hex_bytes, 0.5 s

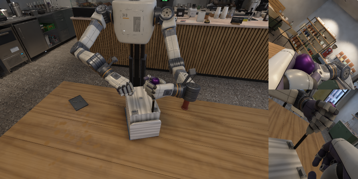R -34 439 501, 28 94 -19, 79 -34 -51, 3, tips 18 34 106, 18 60 108, 7 44 74, -10 41 66, -21 39 59. L 43 346 511, -78 -8 62, 61 10 79, 0, tips 37 -65 102, 20 -35 72, 5 -34 71, -9 -31 64, -22 -31 61. Base. Camera 712, 0 62 79, 100 0 0

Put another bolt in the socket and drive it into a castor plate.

7F34146AA85C81C80EFC67F67EC8158008138138018017FC8008008077FF8008089FE7E486E77178E882FFF800800800800800800800800800800800800800800800800800800
